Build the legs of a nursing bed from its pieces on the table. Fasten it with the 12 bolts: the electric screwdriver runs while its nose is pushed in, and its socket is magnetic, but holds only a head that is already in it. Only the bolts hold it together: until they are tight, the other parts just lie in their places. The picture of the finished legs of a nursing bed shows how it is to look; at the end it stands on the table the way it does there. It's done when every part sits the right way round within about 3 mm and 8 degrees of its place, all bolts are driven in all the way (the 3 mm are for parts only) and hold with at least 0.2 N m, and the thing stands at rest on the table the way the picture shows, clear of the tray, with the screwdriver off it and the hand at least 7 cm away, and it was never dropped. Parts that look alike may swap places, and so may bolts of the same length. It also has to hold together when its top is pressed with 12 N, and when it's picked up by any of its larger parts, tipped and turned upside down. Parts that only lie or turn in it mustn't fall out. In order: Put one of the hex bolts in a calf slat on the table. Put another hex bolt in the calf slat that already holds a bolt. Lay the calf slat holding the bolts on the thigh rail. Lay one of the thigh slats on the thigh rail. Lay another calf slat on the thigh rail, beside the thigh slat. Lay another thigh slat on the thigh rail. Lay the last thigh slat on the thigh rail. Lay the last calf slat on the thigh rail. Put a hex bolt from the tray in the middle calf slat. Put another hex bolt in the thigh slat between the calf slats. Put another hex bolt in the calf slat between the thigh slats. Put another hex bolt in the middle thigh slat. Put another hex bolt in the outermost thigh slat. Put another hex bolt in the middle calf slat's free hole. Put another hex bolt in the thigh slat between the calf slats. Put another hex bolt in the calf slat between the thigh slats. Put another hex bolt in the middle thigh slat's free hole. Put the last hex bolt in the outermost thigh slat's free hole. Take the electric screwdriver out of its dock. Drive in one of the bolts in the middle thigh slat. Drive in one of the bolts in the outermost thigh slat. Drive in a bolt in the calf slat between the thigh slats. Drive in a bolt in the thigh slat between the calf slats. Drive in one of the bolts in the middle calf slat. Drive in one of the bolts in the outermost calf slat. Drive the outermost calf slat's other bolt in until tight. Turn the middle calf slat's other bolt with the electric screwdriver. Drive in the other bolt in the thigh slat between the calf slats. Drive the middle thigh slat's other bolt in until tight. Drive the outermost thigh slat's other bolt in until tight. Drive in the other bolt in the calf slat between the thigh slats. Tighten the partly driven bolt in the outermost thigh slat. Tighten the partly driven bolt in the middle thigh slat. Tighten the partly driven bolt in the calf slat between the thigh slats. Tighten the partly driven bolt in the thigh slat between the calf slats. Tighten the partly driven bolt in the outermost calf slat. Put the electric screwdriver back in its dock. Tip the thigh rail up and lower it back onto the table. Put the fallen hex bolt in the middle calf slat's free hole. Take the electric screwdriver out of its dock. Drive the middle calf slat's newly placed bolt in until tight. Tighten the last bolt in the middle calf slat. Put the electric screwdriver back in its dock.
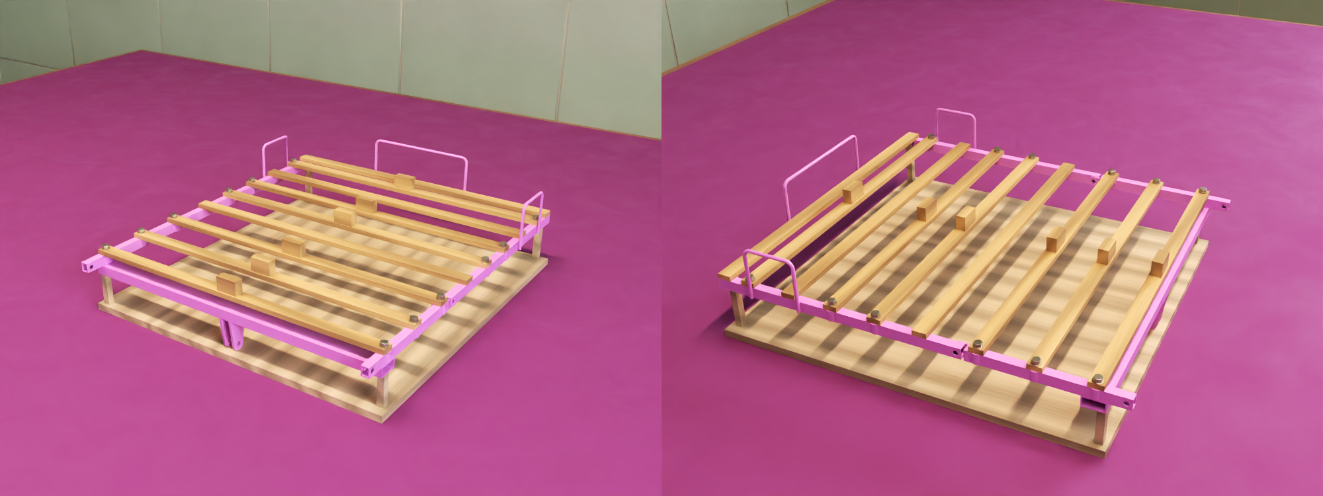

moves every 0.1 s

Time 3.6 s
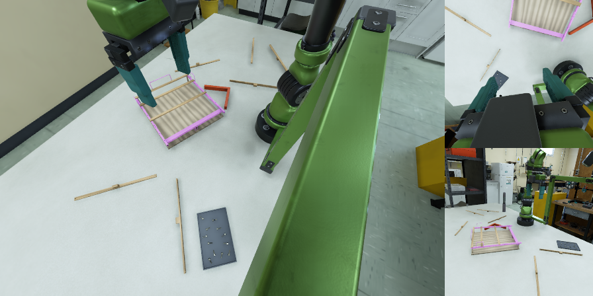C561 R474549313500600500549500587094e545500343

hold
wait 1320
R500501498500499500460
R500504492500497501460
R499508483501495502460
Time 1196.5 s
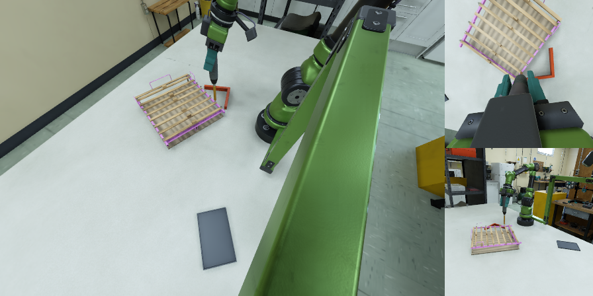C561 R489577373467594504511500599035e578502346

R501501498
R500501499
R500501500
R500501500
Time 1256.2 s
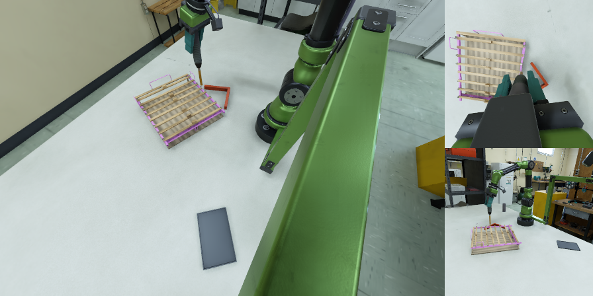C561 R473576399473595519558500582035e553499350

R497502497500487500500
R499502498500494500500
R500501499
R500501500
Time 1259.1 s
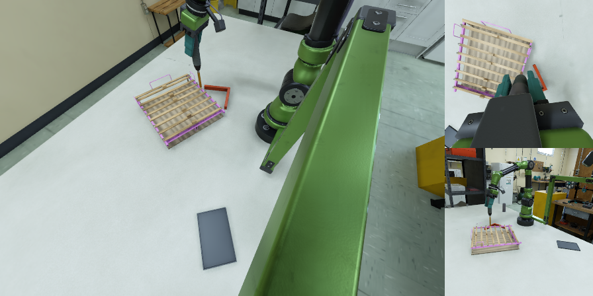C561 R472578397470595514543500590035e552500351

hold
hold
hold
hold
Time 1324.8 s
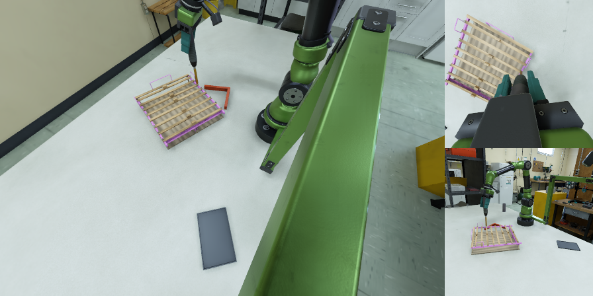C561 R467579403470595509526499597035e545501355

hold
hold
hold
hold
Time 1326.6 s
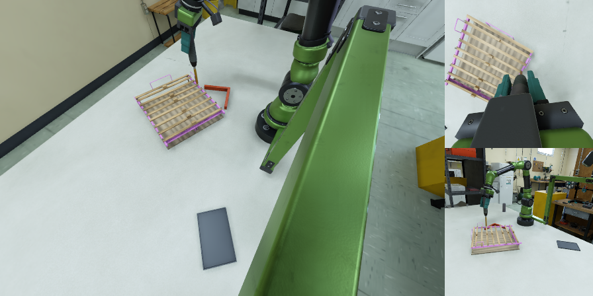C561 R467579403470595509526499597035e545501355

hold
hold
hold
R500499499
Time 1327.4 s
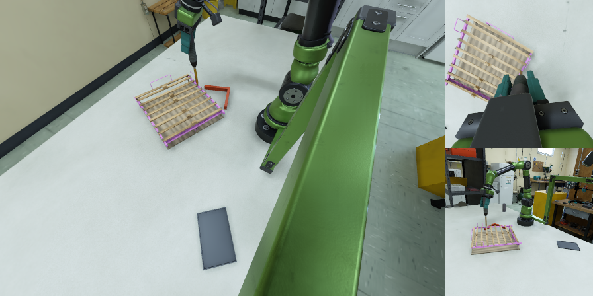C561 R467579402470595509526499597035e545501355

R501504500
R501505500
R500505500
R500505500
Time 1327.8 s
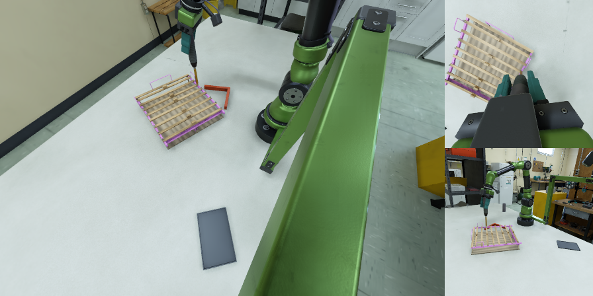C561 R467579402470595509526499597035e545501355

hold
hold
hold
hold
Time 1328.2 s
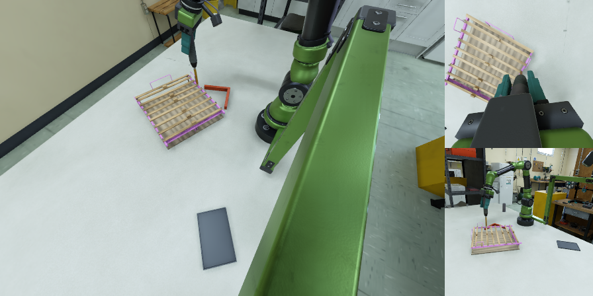C561 R467579403470595509526499597035e545501355

hold
hold
hold
hold
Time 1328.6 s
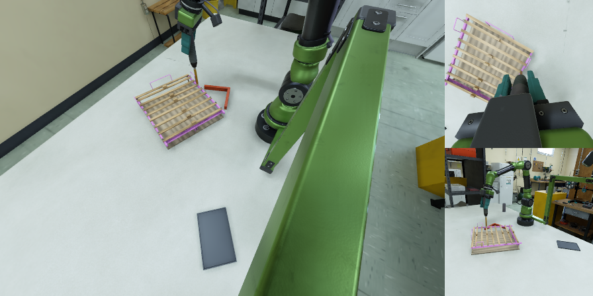C561 R467579403470595509526499597035e545501355

hold
hold
hold
hold
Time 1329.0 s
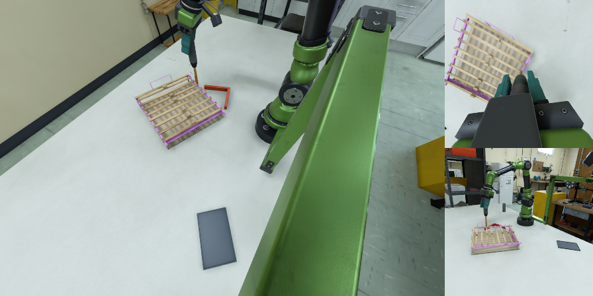C561 R467580403470595509526499597035e545501355

hold
hold
R500502500
R500499500
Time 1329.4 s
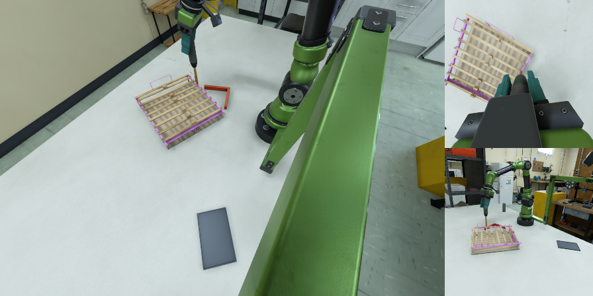C561 R467579403470595509526499597035e545501355

R500498500
hold
hold
hold
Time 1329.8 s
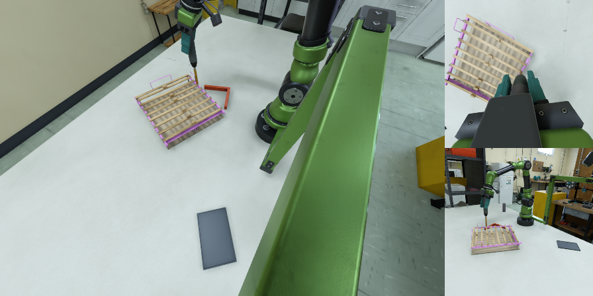C561 R467579402470595509526499597035e545501355

hold
hold
hold
hold
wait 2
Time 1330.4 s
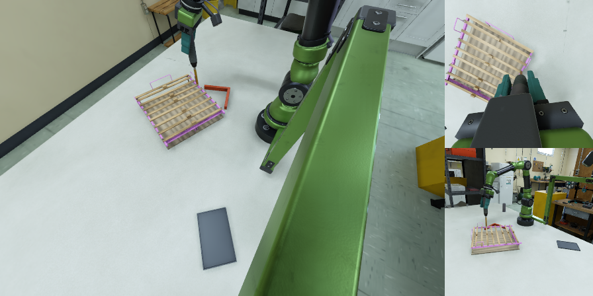C561 R467579403470595509526499597035e545501355

R501498500
R501497500
R500495500
R500493500
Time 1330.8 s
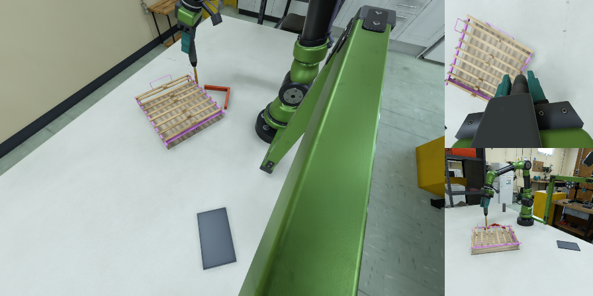C561 R467578403470595509526499597035e545501355

R499493502
R497494505
R497497505
R499498503
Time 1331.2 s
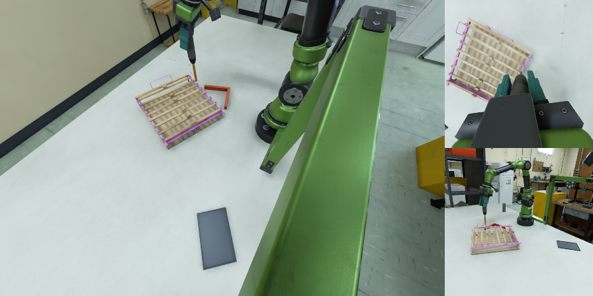C561 R466576404470595509526499597035e544501355

hold
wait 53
R500498500
R499493501500502500500
R498486503500505500500
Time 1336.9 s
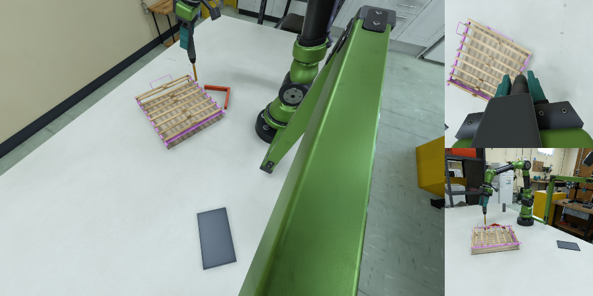C561 R466575404470595509527499596035e544501355

R496475506500511500500
R494469510500517500500
R491471513500522500500
R490480514500526500500
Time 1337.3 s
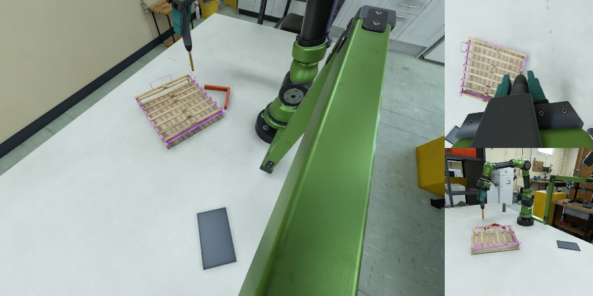C561 R464564408473595516548499588035e542501355

R490490514500526500500
R490500514501525500500
R490512515501525501500
R491522514500525501500
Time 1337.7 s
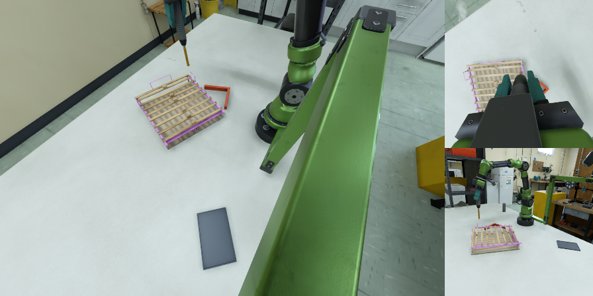C561 R460563414480595524575499567035e535503357

R493528511500520500500
R496528508500514500500
R498520503500507500500
R499510501500503500500
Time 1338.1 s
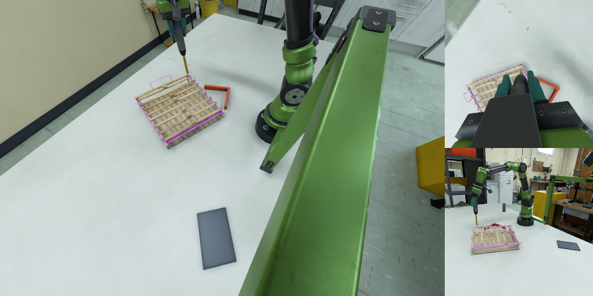C561 R457575418487595529590499544035e528506359

R500503500
hold
hold
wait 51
R501499500
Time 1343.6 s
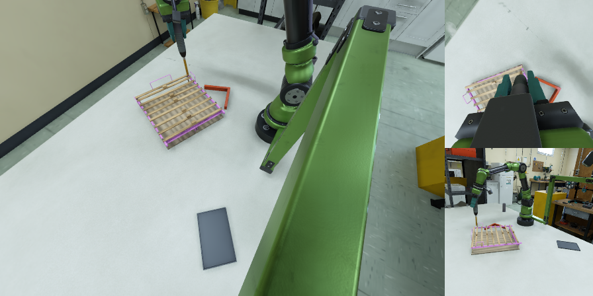C561 R457576418487595529590499544035e528506359

R502500500
R504500500
R505501500
R504501500
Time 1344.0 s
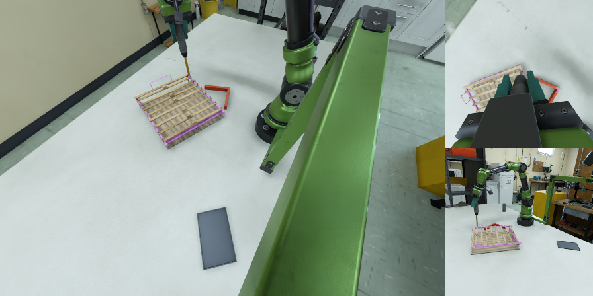C561 R459577418487595529590499544035e529506359

R502501500
R501501500
R500501500
R500501500
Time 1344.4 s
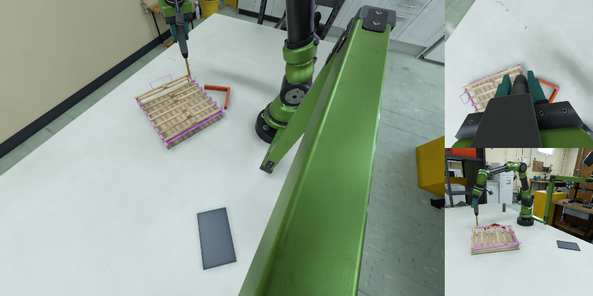C561 R459578418487595529590499544035e529505359

R500501499
R500501499
R500500500
R500500500
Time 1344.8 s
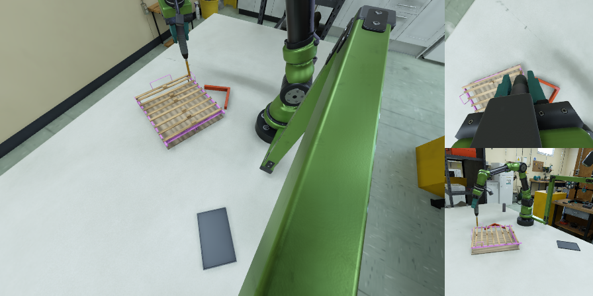C561 R459578418487595529590499544035e529505359

R499500499
R497500499
R497500500
R498499500
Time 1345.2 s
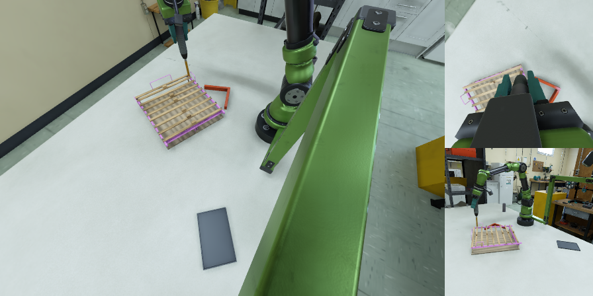C561 R458578418487595529590499544035e528506359

R499497500
R499496500
hold
hold
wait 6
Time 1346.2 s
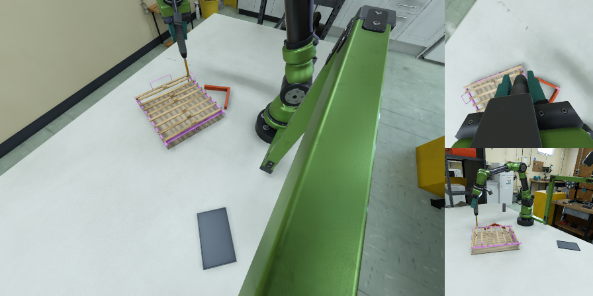C561 R458577418487595529590499544035e528506359

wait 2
R500498500500498500500
R499496500500495500500
R498496499500488500500
R496498498500480500500
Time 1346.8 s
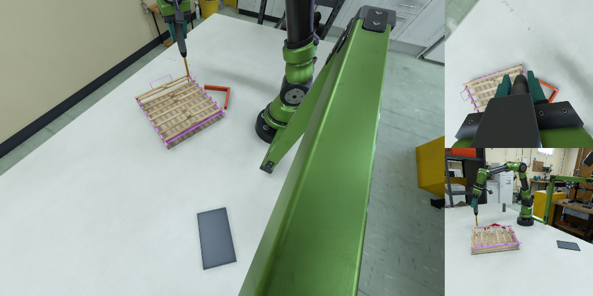C561 R457576418485595528586499552035e529506359

R496499497500476500500
R496498497500475500500
R496498498500478500500
R497499499500483500500
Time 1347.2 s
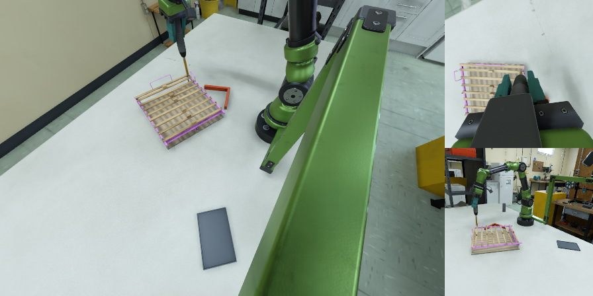C561 R456576417476595521563499578035e532505361

R498499499500490500500
R500499500500496500500
hold
hold
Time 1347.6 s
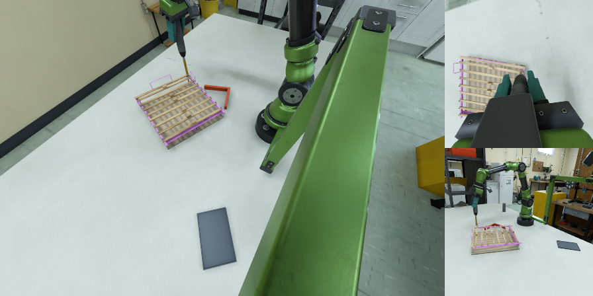C561 R455576417474595519556499583035e532505362

hold
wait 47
R500499499500498500500
R502500499500496500500
R504500500500493500500
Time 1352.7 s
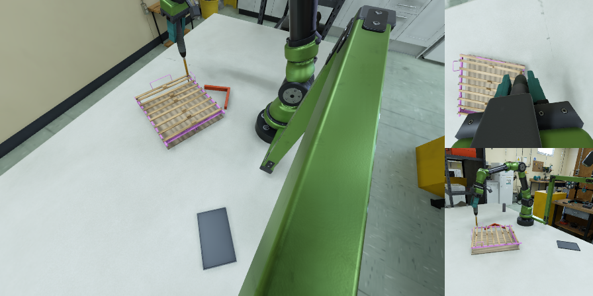C561 R456576416473595517552499585035e532505362

R505501500500490500500
R505502500500490500500
R504502500500494500500
hold
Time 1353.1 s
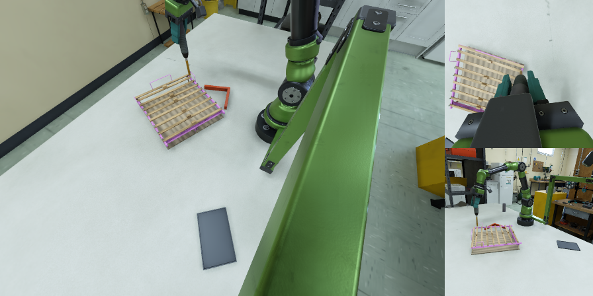C561 R457577416471595514542499591035e534504362

R500500500
R499501500
R499502500
hold
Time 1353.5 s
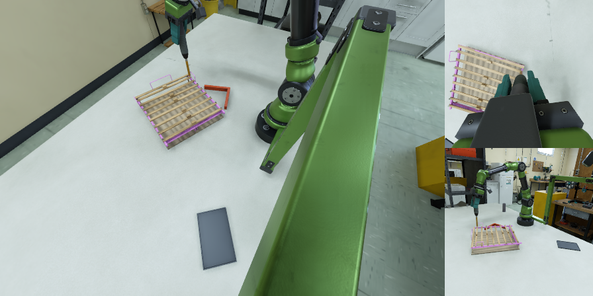C561 R457578416472595514542499591035e534505363

hold
hold
hold
R500499501
